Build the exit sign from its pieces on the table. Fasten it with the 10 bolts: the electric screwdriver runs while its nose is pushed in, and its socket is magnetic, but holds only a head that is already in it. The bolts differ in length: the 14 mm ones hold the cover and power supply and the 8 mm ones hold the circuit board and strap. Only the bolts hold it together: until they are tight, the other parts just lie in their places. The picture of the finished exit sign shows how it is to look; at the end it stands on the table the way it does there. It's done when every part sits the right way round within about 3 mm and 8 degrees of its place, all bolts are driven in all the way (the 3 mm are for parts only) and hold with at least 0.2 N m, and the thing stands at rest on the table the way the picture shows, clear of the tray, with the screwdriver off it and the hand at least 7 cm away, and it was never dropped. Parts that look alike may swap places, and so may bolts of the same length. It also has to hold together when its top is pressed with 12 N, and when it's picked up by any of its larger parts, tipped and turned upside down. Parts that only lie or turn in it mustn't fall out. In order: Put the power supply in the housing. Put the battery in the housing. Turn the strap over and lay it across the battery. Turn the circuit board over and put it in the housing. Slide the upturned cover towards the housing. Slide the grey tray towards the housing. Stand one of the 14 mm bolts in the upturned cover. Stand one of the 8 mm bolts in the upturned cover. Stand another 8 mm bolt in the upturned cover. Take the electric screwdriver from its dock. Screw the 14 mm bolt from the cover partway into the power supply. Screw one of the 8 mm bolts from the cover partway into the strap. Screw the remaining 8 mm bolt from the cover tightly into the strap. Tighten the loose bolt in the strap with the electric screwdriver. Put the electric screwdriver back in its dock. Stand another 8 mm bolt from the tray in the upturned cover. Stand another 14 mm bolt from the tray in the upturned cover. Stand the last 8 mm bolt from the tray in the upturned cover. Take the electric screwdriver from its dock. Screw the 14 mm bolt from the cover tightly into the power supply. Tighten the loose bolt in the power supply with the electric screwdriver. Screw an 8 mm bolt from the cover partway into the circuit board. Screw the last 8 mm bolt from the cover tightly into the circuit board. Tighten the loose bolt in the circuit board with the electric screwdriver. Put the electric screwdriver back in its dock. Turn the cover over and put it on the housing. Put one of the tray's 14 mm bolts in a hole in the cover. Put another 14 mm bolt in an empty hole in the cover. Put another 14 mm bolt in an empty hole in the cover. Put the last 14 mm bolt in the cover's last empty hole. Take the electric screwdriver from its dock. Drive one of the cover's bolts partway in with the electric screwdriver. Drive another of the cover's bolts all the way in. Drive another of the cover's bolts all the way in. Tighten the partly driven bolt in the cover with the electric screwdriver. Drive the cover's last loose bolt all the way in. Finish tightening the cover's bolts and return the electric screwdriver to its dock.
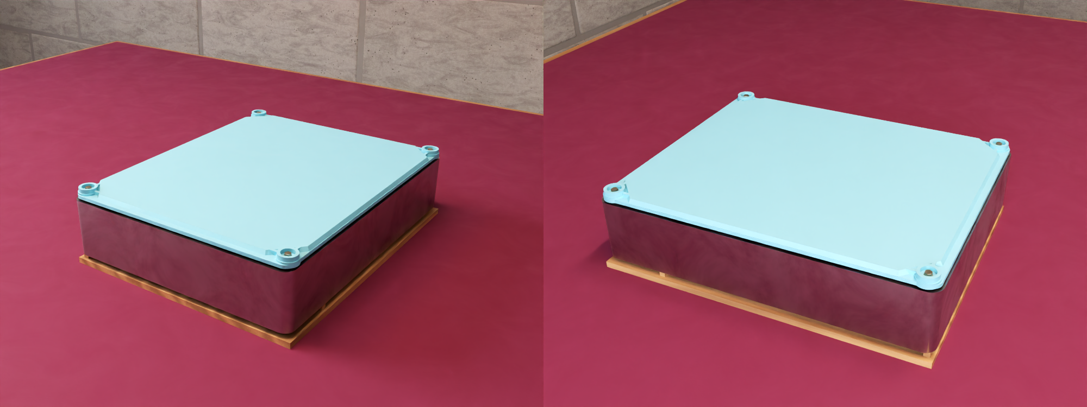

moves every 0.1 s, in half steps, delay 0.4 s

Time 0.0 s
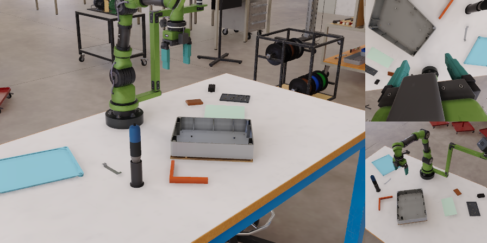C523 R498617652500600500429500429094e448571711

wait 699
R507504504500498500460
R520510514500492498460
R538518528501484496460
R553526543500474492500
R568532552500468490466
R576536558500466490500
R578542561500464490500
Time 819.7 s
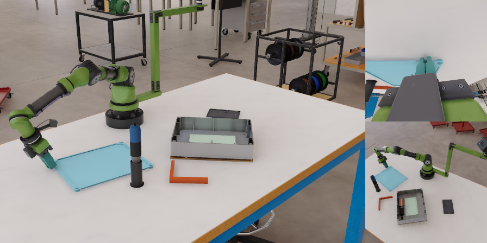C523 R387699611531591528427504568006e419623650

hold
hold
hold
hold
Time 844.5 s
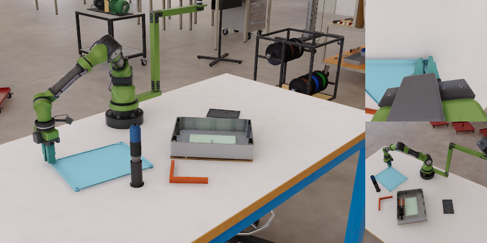C523 R382699620500600501429499570013e437602658

R500418502
R506410501500498500495
R532420495499496504500
R563440487499492506500
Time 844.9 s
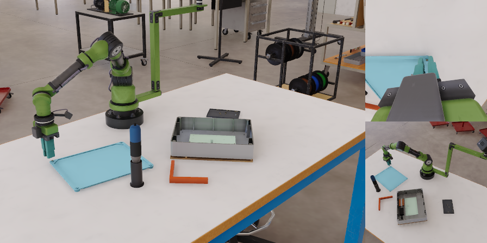C523 R382690619500600501429499571016e437598661

R584466482500490508505
R594486480500488508500
R596498479500486510500e563494522
R598500481500486510500
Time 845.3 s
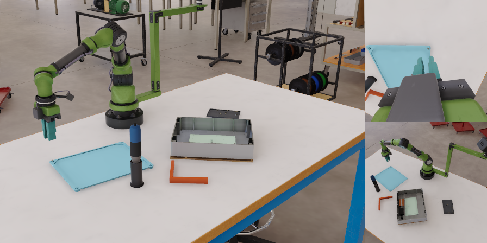C523 R389673618497600500427498568011e443590669

R600498480500486510500
R602496480500486508500
R603498482498488509500
R601500484498488509500
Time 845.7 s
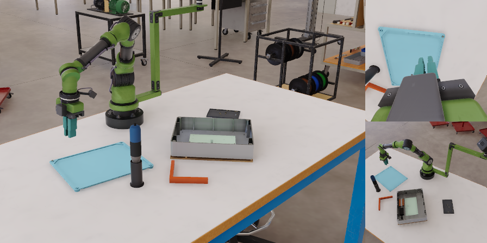C523 R410671614490599499421492561011e456587675

R602500488498486509500
R601498494498486509500
R602498504496486509500
R602498515494486508500
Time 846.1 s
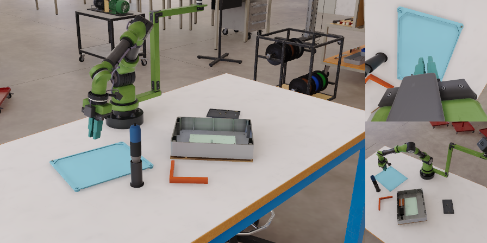C523 R432670610483598497416487553011e467588680

R601500525494486508500e544500553
R598500532491486506500
R597502534491486506500
R597502534493486506500
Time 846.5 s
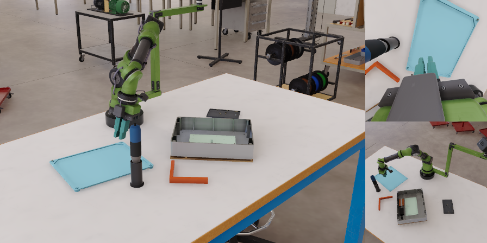C523 R454670610476597491412483544011e477588688

R596502533491486506500
R594502533491486506500
R594500539491486506500
R595500545491486506500
